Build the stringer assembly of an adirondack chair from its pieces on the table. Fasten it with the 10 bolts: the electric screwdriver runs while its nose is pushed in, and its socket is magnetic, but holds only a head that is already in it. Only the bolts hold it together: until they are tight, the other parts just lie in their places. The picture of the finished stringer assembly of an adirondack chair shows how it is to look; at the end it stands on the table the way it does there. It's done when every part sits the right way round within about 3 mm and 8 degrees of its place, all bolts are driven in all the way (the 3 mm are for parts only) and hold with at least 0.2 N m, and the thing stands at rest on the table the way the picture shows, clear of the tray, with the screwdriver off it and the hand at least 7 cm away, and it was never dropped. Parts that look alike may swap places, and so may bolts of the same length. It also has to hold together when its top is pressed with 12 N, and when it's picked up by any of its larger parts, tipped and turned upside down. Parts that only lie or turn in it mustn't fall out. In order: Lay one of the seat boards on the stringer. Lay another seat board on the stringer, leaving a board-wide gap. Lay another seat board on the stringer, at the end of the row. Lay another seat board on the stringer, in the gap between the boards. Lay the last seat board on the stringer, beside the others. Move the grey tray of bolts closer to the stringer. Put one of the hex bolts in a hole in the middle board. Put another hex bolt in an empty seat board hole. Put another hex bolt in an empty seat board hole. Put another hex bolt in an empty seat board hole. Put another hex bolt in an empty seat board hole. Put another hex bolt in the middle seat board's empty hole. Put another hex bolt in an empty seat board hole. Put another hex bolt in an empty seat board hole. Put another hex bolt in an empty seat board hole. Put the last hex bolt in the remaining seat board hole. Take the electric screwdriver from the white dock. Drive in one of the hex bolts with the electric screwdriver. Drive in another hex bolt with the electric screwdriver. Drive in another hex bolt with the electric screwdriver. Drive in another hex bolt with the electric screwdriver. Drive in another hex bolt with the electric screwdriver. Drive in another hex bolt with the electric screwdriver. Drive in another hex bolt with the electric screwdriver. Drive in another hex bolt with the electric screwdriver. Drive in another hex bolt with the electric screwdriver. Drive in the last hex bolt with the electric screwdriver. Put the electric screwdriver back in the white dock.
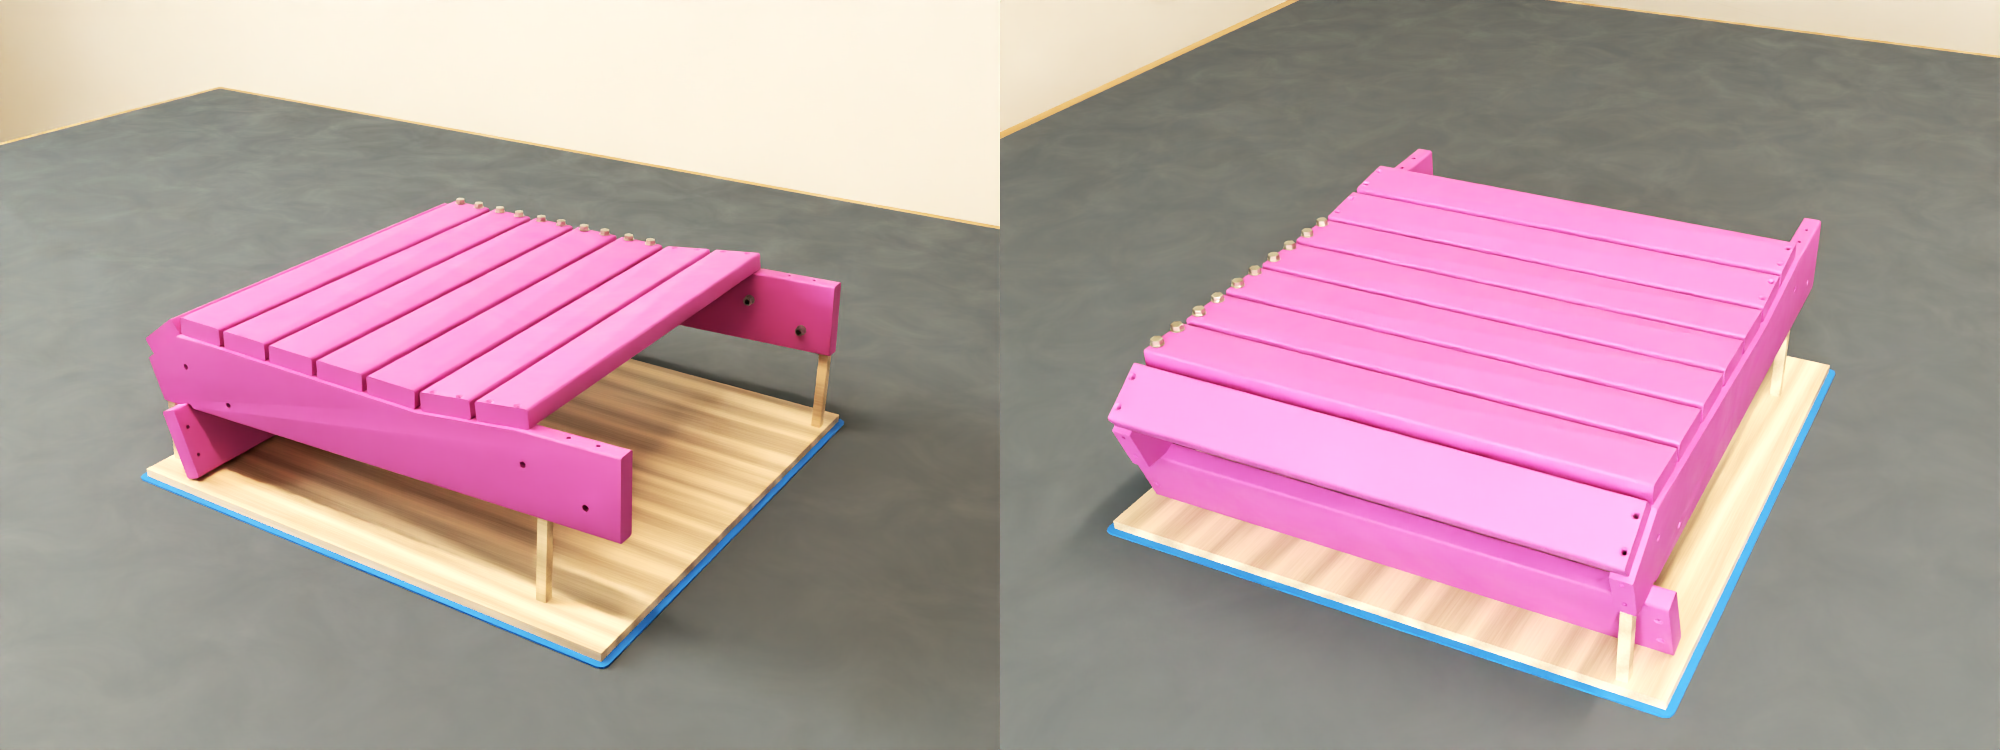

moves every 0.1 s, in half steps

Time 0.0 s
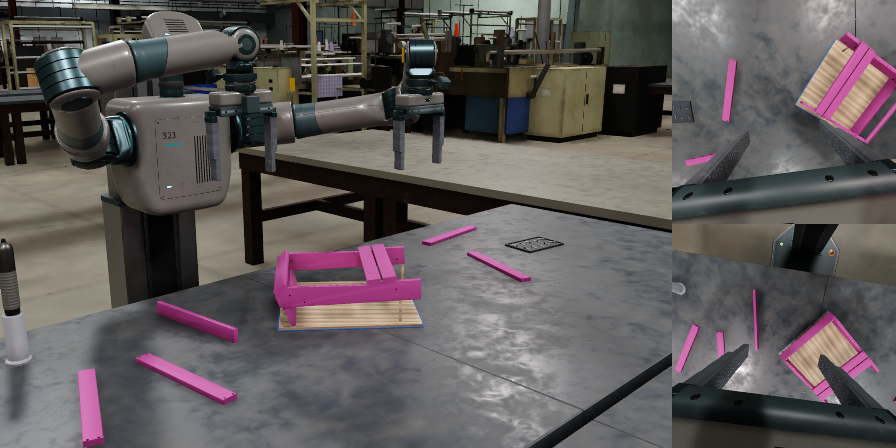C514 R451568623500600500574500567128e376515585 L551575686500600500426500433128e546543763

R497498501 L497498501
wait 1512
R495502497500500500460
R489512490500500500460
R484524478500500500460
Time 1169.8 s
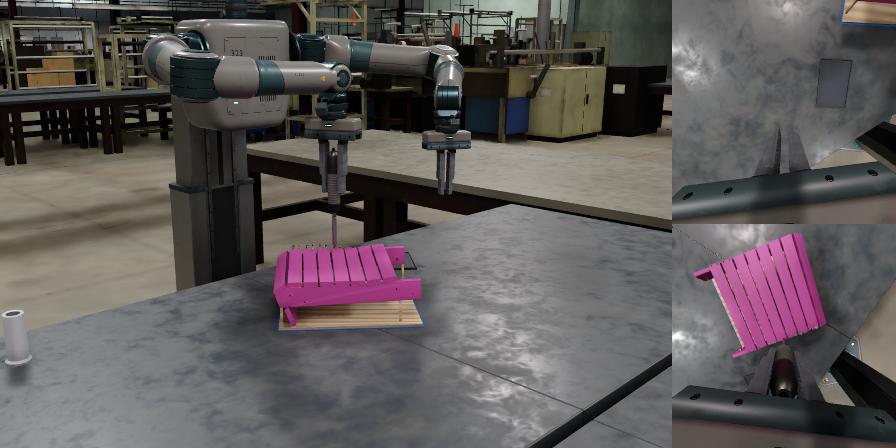C514 R498587669500600500410500543030e427515622 L577605745500600500403500477012e582516828

hold
hold
hold
hold
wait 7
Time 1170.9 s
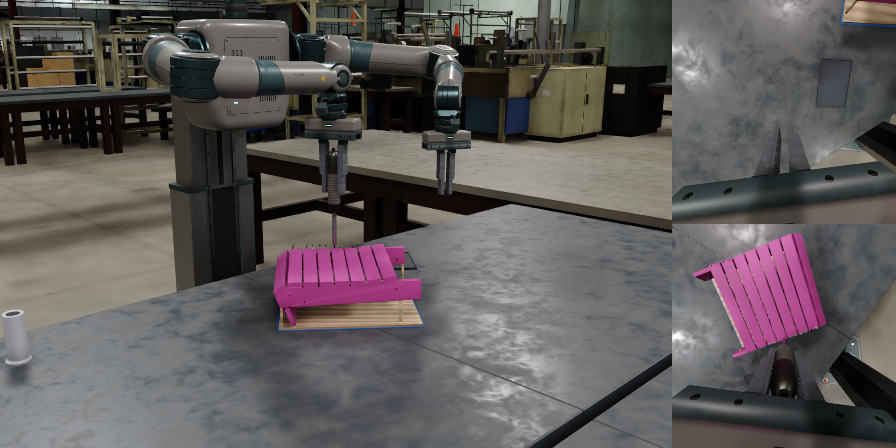C514 R498587669500600500410500543030e427515622 L577605745500600500403500477012e582516828

hold
hold
hold
hold
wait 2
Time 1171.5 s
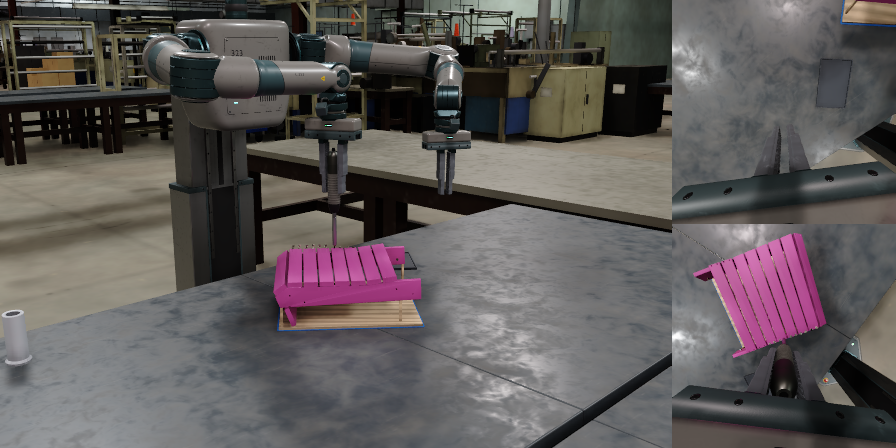C514 R498587669500600500410500543030e427515622 L577605745500600500403500477012e582516828

hold
hold
hold
hold
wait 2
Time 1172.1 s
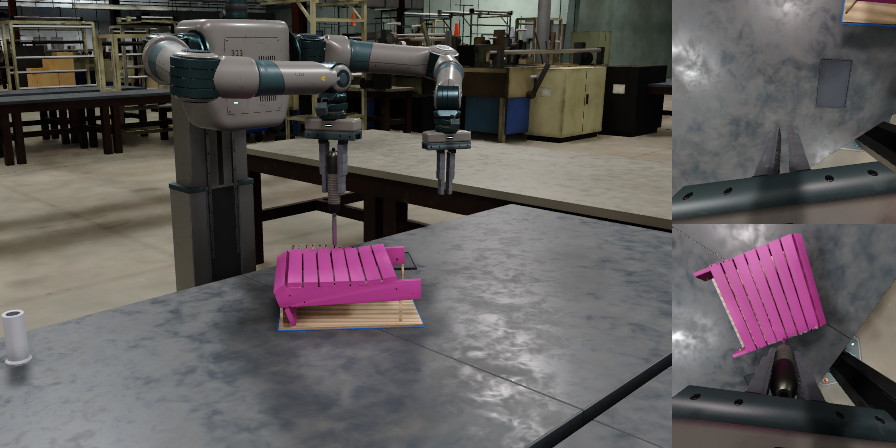C514 R498587669500600500410500543030e427515622 L577605745500600500403500477012e582516828

hold
hold
hold
hold
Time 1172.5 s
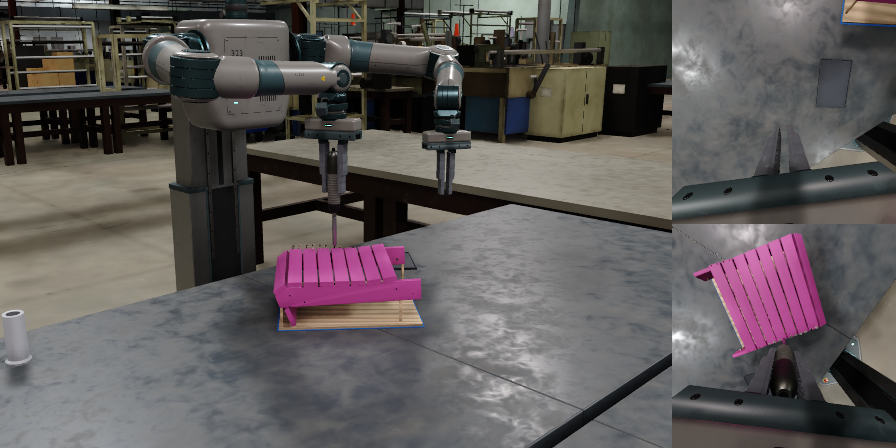C514 R498587669500600500410500543030e427515622 L577605745500600500403500477012e582516828

hold
hold
hold
hold
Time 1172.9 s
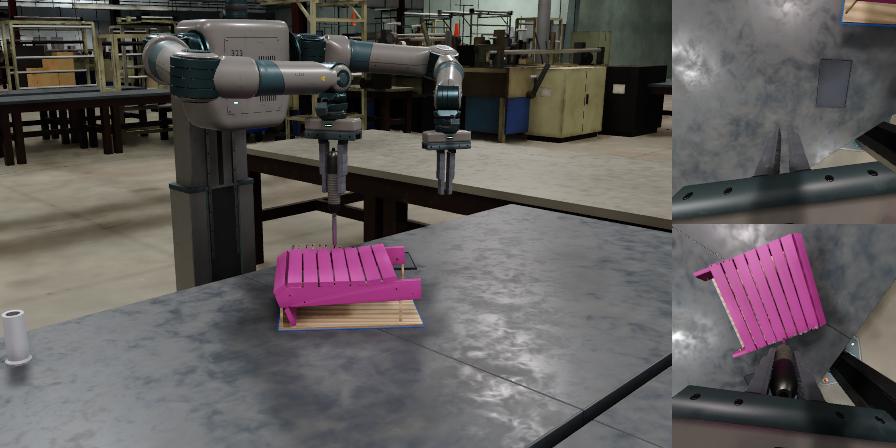C514 R498587669500600500410500543030e427515622 L577605745500600500403500477012e582516828

hold
hold
hold
hold
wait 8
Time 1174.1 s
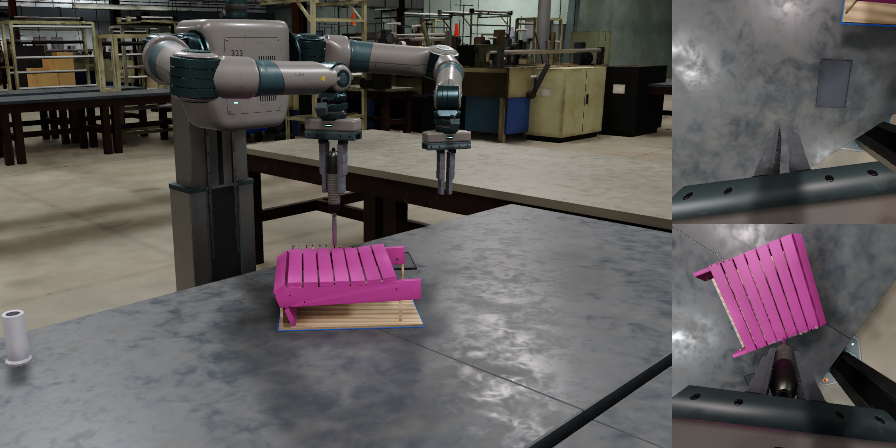C514 R498587669500600500410500543030e427515622 L577605745500600500403500477012e582516828

hold
hold
hold
hold
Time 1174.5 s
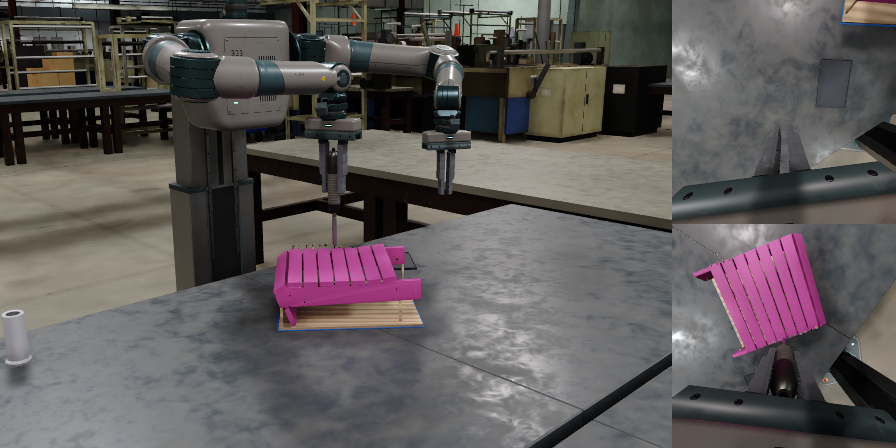C514 R498587669500600500410500543030e427515622 L577605745500600500403500477012e582516828

hold
R496500500
hold
R493500501
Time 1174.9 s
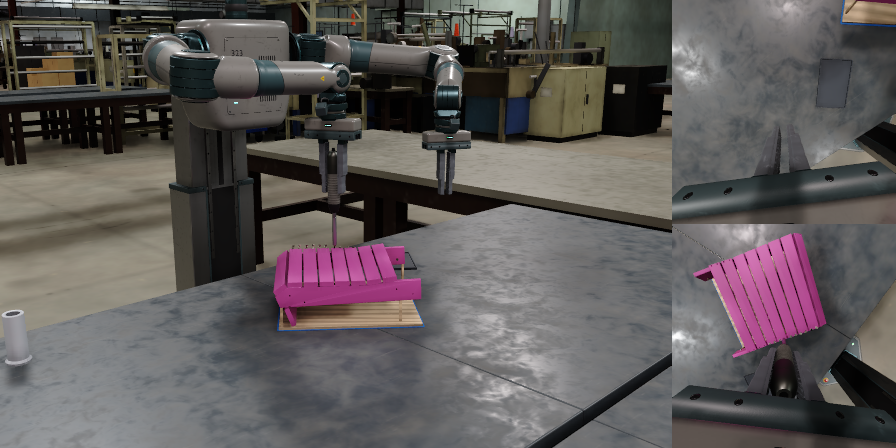C514 R498587669500600500410500543030e427515622 L577605745500600500403500477012e582516828

hold
R490500502
hold
R493500501
